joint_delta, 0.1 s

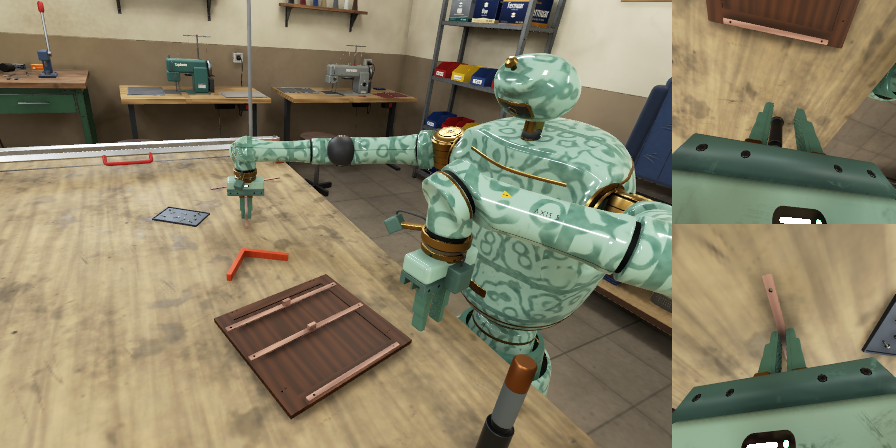R joints 87 48 -60 32 104 -107 120, 597 -577 30, 0 0 -100, 97 -25 0, 8. L joints 124 43 -98 103 141 -113 16, 520 202 201, -1 0 -100, -99 -17 1, 30. Torso joints 199. Base. Camera 898 559 598, -43 -78 -45, -89 45 8

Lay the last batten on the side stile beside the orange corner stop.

R508519510562523446474492
